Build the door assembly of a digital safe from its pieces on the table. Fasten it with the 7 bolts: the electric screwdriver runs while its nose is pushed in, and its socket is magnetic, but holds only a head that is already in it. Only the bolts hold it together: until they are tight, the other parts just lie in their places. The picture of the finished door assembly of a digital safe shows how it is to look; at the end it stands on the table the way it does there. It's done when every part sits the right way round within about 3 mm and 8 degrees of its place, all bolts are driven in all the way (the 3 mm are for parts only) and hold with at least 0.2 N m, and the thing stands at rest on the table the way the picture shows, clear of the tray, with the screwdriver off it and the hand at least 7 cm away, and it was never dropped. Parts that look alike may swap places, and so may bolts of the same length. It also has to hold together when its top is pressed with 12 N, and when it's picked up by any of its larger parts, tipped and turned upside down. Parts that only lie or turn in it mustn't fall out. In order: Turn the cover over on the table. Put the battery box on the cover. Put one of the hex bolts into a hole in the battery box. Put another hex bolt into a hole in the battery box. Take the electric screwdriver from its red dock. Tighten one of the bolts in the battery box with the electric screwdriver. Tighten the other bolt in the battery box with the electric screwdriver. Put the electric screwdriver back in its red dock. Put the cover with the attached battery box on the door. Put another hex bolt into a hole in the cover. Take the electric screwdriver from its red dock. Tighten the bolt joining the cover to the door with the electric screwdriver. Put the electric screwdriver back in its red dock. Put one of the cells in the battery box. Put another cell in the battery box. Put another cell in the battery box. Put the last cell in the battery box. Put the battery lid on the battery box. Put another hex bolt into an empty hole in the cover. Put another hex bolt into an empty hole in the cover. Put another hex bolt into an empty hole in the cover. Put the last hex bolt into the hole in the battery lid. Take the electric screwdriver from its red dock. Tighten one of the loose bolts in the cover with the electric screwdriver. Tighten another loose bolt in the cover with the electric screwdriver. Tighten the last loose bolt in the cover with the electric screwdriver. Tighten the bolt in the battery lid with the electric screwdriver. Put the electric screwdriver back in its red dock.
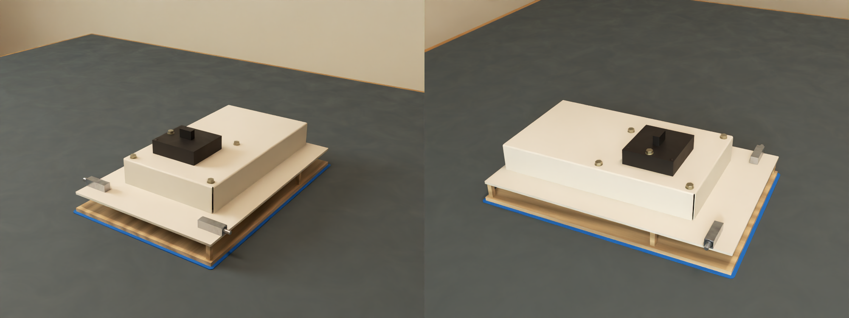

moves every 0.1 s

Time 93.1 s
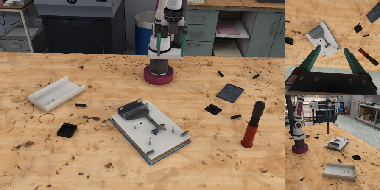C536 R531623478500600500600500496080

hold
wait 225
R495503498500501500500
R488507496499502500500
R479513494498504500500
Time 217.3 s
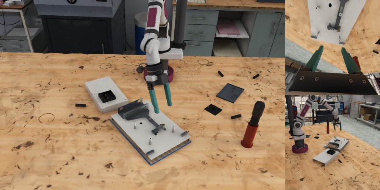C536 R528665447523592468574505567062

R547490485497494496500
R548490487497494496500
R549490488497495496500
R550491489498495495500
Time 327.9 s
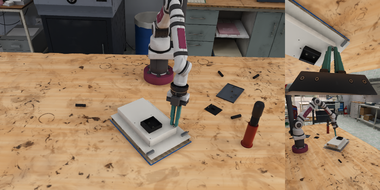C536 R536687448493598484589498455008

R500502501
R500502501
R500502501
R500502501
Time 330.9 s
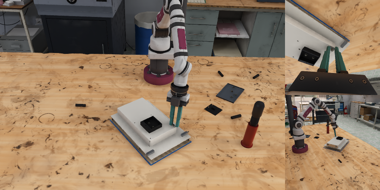C536 R536688449493598483589498455015

hold
hold
hold
hold
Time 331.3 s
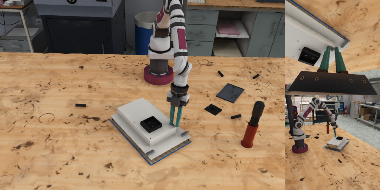C536 R536688449493598483589498455015

hold
hold
hold
hold
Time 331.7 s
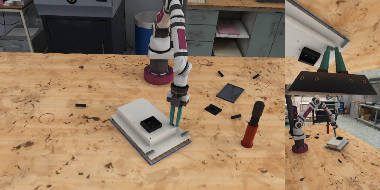C536 R536688449493598483589498455015

hold
hold
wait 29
R500496500
R500489500
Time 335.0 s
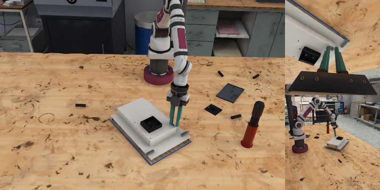C536 R536687449493598483589498455015

R503482501
R508478505499499501500
R518479510497497501500
R528482515495495501540
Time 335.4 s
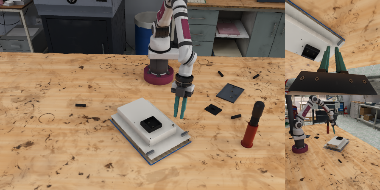C536 R542678452493598479591498458015

R536483516494493502540
R541482514493492502540
R542482510493492502538
R542481506493492502500
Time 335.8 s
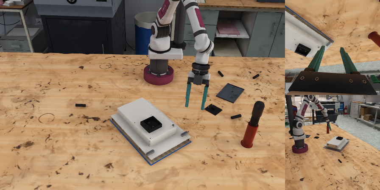C536 R559670457492594468595498468060

R543481501493493502500
R544482497493493501500
R545483494493492501500
R545483490493492501500
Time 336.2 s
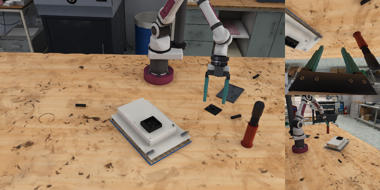C536 R575663456493591459597498478062

R546483488493493501500
R546483488493493501500
R545484486494493501500
R543486484494494501500
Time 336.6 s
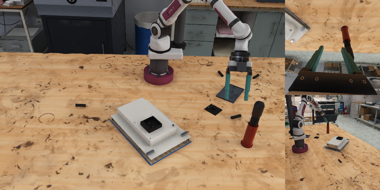C536 R597655449495586449599499488062

R540489484494495501500
R536490485495495501500
R528491488496496500500
R519494492497497499500
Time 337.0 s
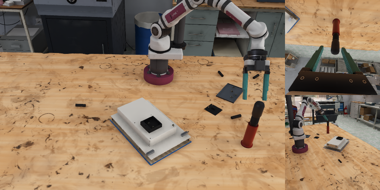C536 R610652444496583444600501494062

R511497495498498499500
R505499498
hold
hold
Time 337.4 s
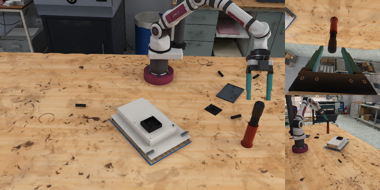C536 R613651443498582443600500495062

R500500499
hold
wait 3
R500505497
R500511493
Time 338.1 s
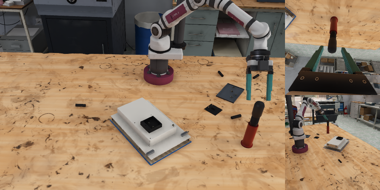C536 R613652443498582443600500495062

R500516489
R500519487500499500486
R500517488
R500512491499500500500
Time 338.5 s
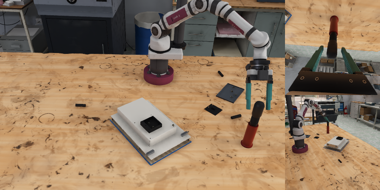C536 R613659438498582443600500496062

R499509494
R500508495
R500505496
R500502498
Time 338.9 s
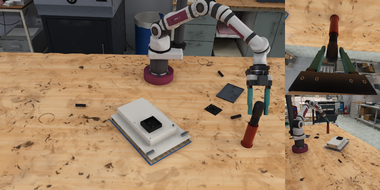C536 R612662435497582442600500496048

hold
hold
R501500500500500500460
R501500500500500500460
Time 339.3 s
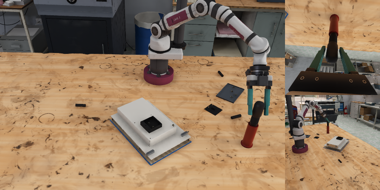C536 R612662435498582442600500496048

R500500500500500500460
R500500500500500500460
hold
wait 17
R500494500
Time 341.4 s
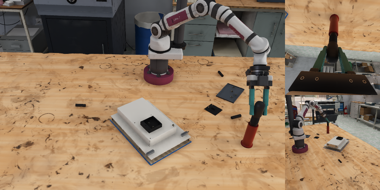C536 R613662435497582442600500496037

R500487500
R500477500
R501469500
R500461500
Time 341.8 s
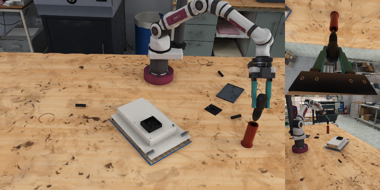C536 R613652435497582443600500496037

R499455499
R500452498
R501453499
R489464501499502500500
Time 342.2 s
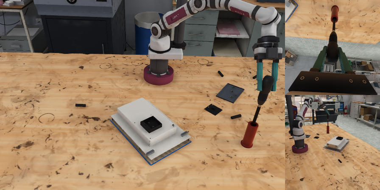C536 R612632435497582443600500495037

R474479503499505500500
R461492505500508500500
R454500507500509500500
R451505507500510501500
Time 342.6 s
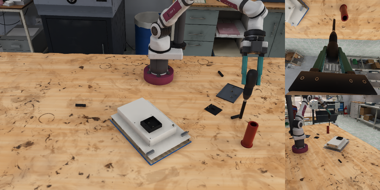C536 R595630438492581442599499485037

R451507506501510501500
R451506505501510500500
R451505506500510500500
R450505506500510501500
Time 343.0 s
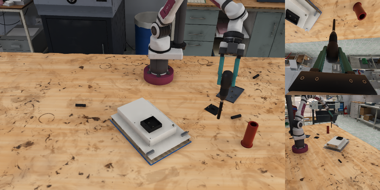C536 R575632440484581444596499471037

R449505506501510501500
R450505507501510501500
R451506507500510500500
R451507507500510500500
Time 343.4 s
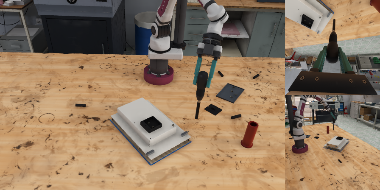C536 R556634443478582447592499460037

R452507507500510501500
R456506506501509501500
R463505506501508501500
R475507505500506501500
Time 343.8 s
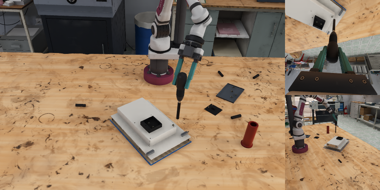C536 R538637445471582450586500449037

R489509502
R497508500500501500500
R499505500
hold
